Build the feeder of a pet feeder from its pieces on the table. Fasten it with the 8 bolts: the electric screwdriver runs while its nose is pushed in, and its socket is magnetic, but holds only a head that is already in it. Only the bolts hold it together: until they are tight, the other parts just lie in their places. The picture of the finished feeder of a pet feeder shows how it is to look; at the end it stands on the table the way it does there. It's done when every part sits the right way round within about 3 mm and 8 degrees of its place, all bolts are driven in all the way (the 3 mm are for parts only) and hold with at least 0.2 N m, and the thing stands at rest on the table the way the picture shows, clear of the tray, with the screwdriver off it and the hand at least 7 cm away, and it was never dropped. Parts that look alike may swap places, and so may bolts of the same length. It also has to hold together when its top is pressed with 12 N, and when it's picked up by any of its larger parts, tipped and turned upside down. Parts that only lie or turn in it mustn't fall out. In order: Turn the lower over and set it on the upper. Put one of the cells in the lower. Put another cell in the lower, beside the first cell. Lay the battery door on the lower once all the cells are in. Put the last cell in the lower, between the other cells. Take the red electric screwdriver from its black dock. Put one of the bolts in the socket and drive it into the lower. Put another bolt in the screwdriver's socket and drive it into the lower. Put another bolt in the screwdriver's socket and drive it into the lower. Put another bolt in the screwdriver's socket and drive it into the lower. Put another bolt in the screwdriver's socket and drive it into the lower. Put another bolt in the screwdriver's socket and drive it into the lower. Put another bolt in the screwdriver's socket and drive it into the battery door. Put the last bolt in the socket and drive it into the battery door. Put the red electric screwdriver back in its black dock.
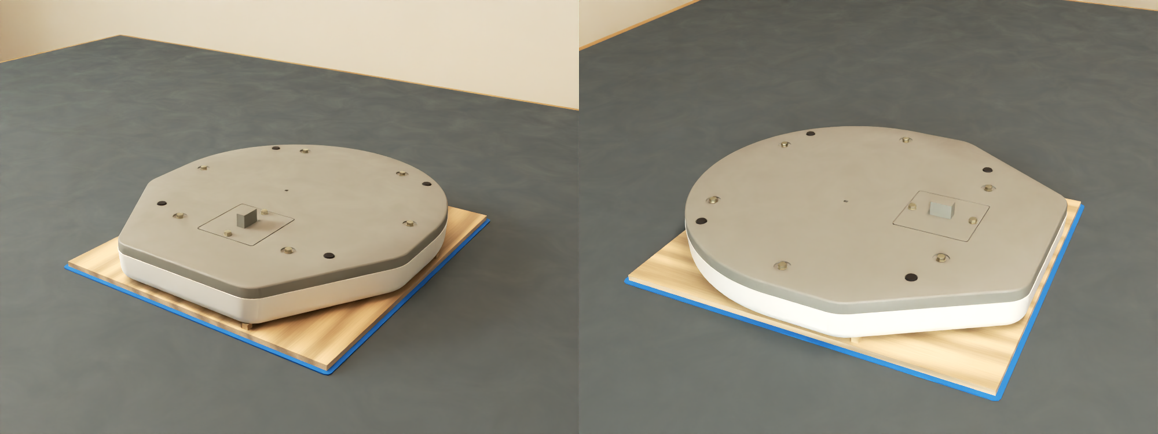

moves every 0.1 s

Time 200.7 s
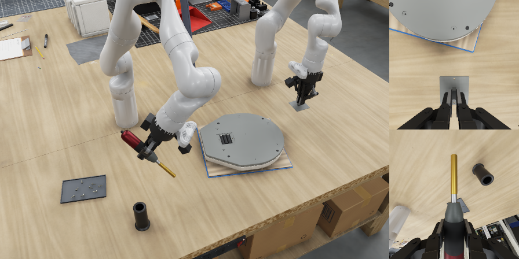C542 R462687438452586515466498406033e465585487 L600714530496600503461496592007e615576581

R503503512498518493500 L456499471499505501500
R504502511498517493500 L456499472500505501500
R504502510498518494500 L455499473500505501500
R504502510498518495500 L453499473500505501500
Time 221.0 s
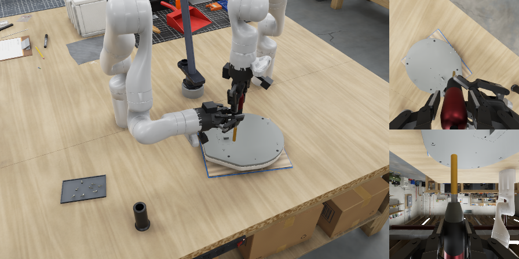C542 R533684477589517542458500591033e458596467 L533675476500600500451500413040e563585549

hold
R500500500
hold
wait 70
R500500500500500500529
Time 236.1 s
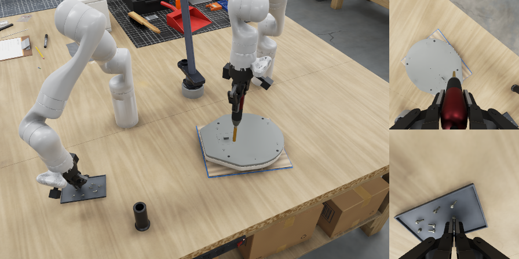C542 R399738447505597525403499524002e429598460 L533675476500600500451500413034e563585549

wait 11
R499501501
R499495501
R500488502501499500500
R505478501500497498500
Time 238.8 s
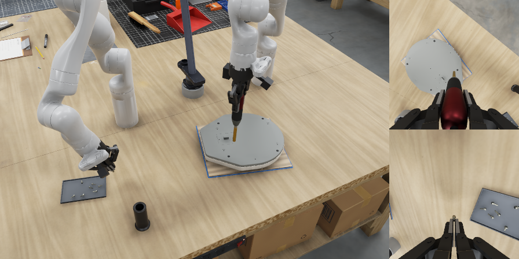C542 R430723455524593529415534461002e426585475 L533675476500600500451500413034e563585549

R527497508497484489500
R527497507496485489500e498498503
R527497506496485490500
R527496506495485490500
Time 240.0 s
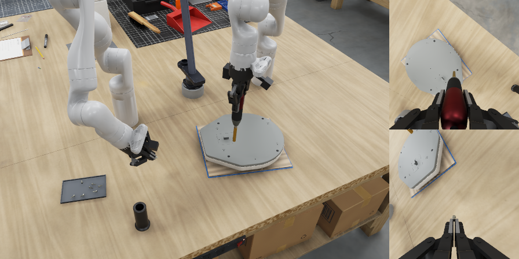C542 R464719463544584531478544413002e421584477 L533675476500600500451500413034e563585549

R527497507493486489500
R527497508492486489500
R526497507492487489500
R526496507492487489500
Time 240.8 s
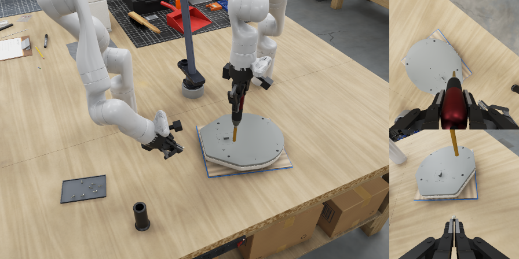C542 R486716468556576531525521405002e416586474 L533675476500600500451500413034e563585549

R525496507490488489500
R523497506491489490500
R521497505492490491500
R516498503494493493500e498506493
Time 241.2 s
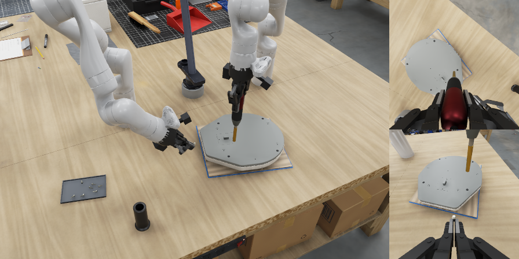C542 R496715471562572532541505409002e414589471 L533675476500600500451500413034e563585549

R510499502496496495500
hold
R501500501
hold
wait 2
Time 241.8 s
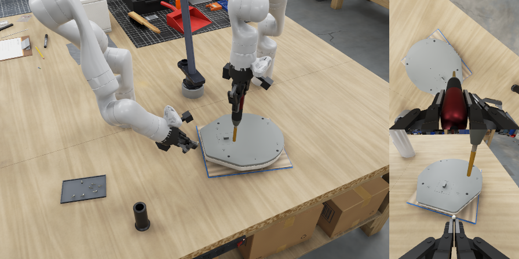C542 R498714471563571531543501410002e413590470 L533675476500600500451500413034e563585549

hold
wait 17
L499499500500500501500
L496498500499500502500e506498502
L491495501498500504500
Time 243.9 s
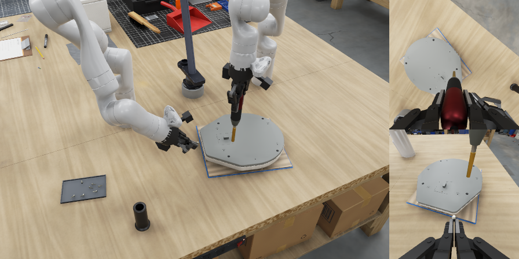C542 R498714471563571531543501410002e413590470 L532675476498600499451498413034e564584549

L485491502496500508500
L479489504494500511500
L475487504493500514500
L471489505493500515500
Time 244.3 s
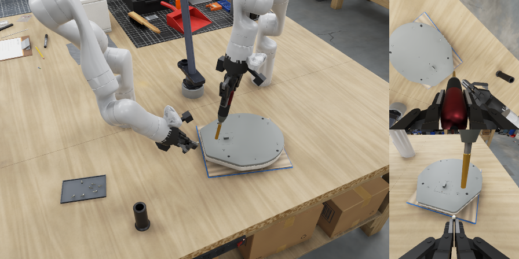C542 R498714471563571531543501410002e413590470 L522671478481598491453483414034e568580555

L474496503494500513500
L478504502495500510500
L487509500
L494507499499500502500
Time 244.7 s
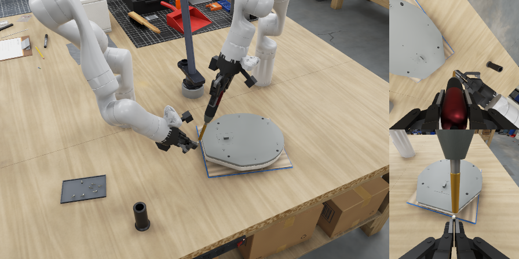C542 R498714471563571531543501410002e413590470 L515673478470594485455473415034e571577559

L498504500
R500499499
hold
hold
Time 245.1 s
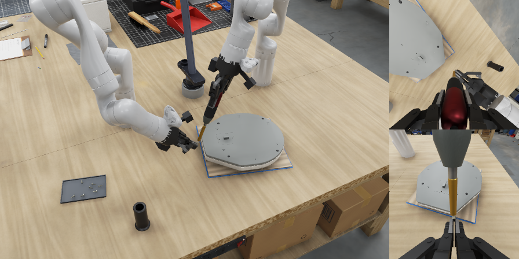C542 R498714471563571531543501410002e413590470 L514674479470594486455473415034e571578559

hold
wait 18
L499501499
L498503498
L498504498
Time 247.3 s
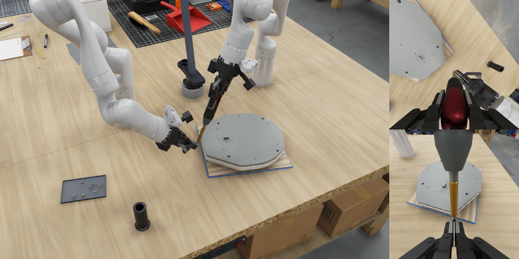C542 R498714471563571531543501410002e413590470 L514675478470594486455473415034e571578558

L499502499
L499501499
hold
hold
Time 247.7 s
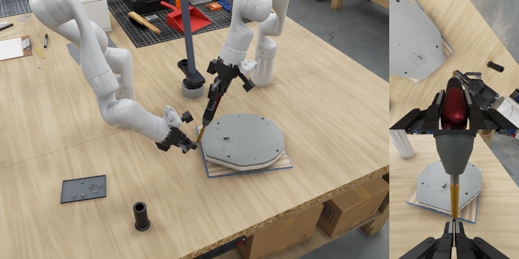C542 R497714471563571531543501410002e413590470 L513675478470594486455473415034e570578557

L501501500
hold
L501501501
L501501502
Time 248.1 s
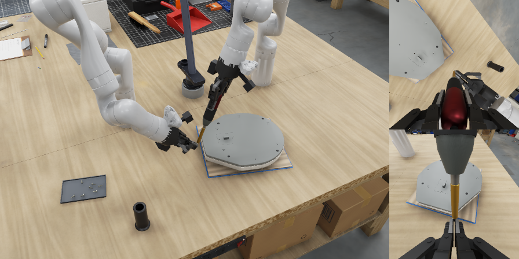C542 R498714471563571531543501410002e413590470 L514675478470594485455472415034e571578558

L500501503
L499500502
L498500501
L498499500500500500500
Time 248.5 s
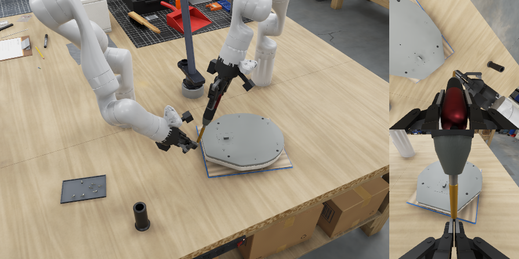C542 R498714471563571531543501410002e414590470 L513675478470594485455473415034e571578558

hold
L499499499
L499499498501499501500
L500500498502494502500
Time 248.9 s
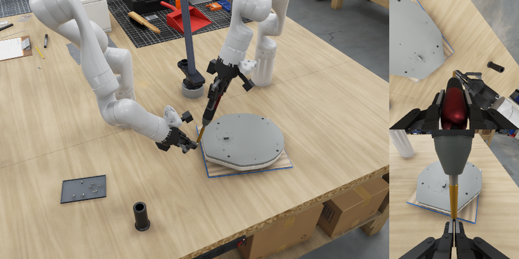C542 R498714471563571531543501410002e413590470 L513675478470594486457473414034e570578558

L501501500503489503500
L500500501504487502500
L498500501504488501500
L498500500502492500500
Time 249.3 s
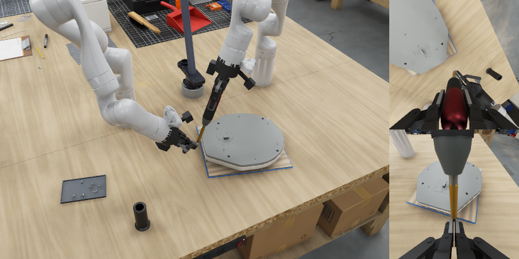C542 R498714471563571531543501410002e414590470 L513675478471594485473477406034e569578558

hold
hold
hold
L500500500
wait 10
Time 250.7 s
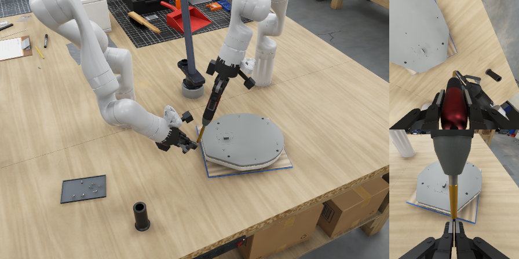C542 R498714471563571531543501410002e413590470 L513675478471594485474477406034e569578559

L500500500500499501500
L501501499502496502500
L501501498503492502500
L500501499504489502500
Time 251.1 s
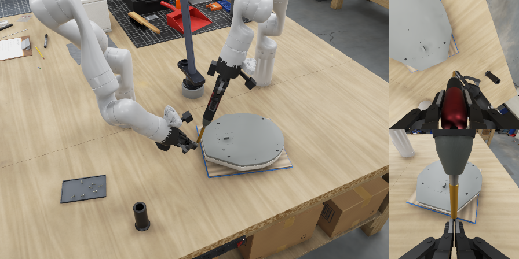C542 R498714471563571531543501410002e413590470 L514675478470594486482480404034e569578558

L499501500503488501500
L499501500503488501500
R500499501 L500501500503488502500
L500501500504488502500
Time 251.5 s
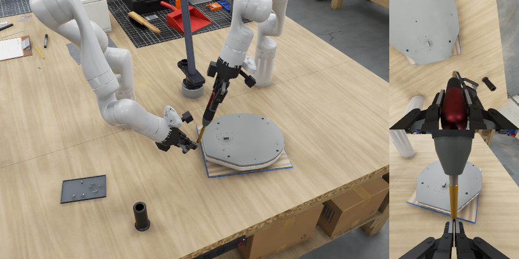C542 R498714471563571531543501410002e414590470 L514676478470594486500485401034e567578559

L499500500503489501500
L499499500501493500500
hold
L500500499
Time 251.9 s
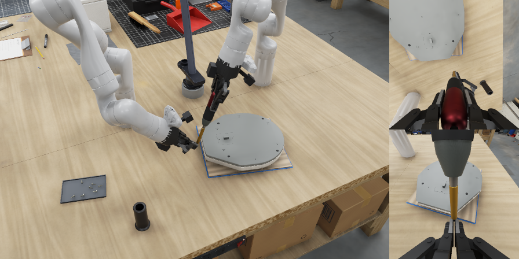C542 R498714471563571531543501410002e413590470 L513676478470594486508488401034e566578559

L500500499500500500500
hold
hold
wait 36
R500500500500500500514
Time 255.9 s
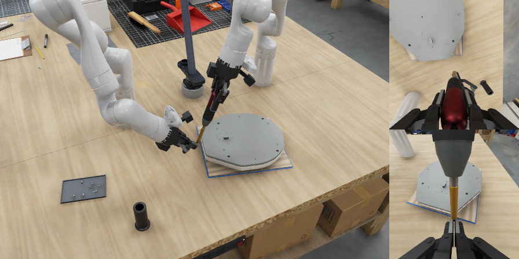C542 R498714471563571531543501410002e413590470 L513676478470594486508488401034e566578559

R500500500500500500504
R500500500
hold
hold
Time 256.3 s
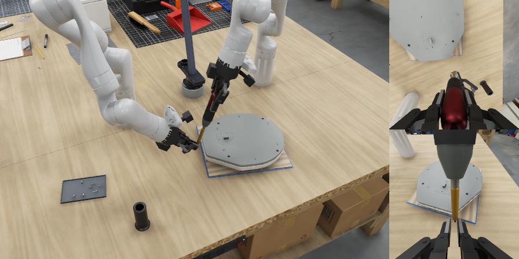C542 R498714471563571531543501410010e413590470 L513676478470594486508488401034e566578559

hold
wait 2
R499499499
R495495498
R489489495 L500497500
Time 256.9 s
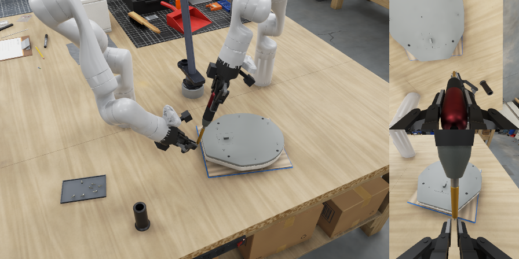C542 R496713470563571531543501410010e413590471 L513676478470594486508488401034e566578559

R481482490500500501500 L503494501
R472481486499501504500 L508492500500500499500
R461487483499502509500 L518493497501500496500
R455496483500503514500 L528498495503500494500
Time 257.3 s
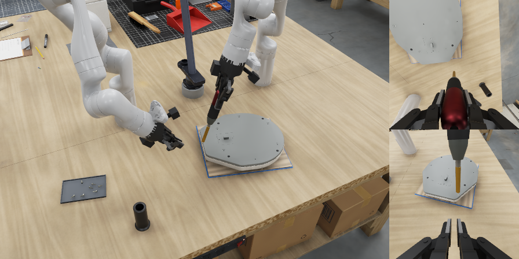C542 R483707465557577529541504409010e412583481 L518673477474596487508488401034e567577560

R454505483499504517500 L538503493505500492500
R456511486498505518500 L544507491505500490500
R457512486498505518500 L546508491505500489500
R457511486497505518500 L546508491505499489500
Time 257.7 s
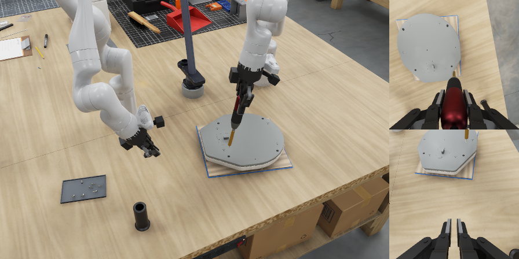C542 R464711459539589523532511406010e417579487 L537676474488599494507495400034e567581554

R457511486497505519500 L545510492505499490500
R457512486496506519500 L540513492504500491500
R457512485495506518500 L529520494503500493500
R456512485495506518500 L517523495502500495500
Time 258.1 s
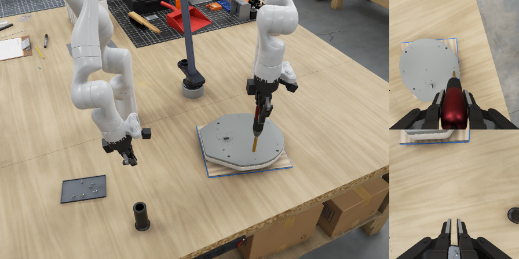C542 R446715453517597516521512403010e422577489 L551683471500600499507499400034e567585547

R456511486495506518500 L507519498
R457511486494506518500 L501511500
R457511486493506518500 L499503501
R457512486493507518500
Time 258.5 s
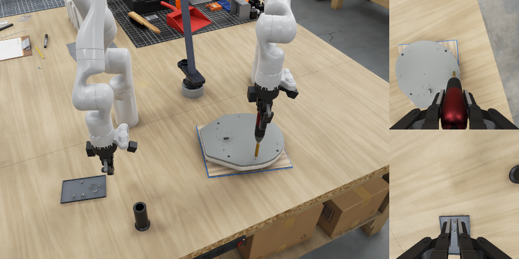C542 R428720447494599508509509401010e428577488 L552688470501600500507500400034e567586545

R457513487493506517500
R462517488493505515500
R472526492495504511500
R484529495497502508500
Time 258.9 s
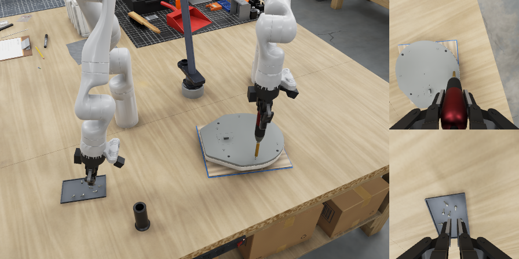C542 R413729443477597502500502400010e436581481 L553688470501600500507500400034e567586545

R493524498
R499515499
R500507500499500501500
R501503500
